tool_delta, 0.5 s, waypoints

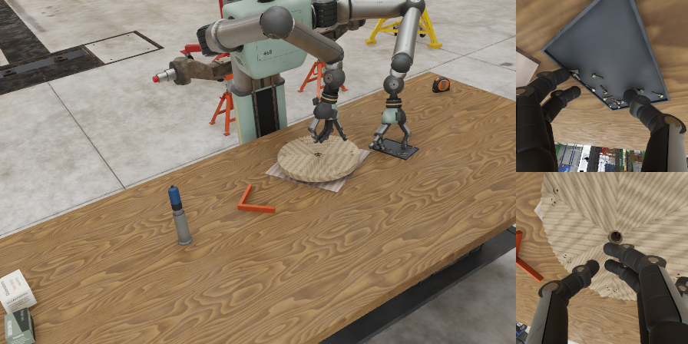R 126 926 1647, -28 95 -13, 85 31 42, 6, tips 0 -13 145, 23 11 147, 0 11 146, -23 101 131. L 412 1016 1695, -6 92 -39, 99 11 11, 55, tips 0 37 145, 23 -48 147, 0 -35 146, -23 -98 133. Base. Camera 1801, -6 53 84, 99 11 0

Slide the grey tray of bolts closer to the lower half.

R500501500500500500499t500500500i500500499m500500500r500503498 L519501494503503511501t500501500i500528497m500500500r500495496 B500500500
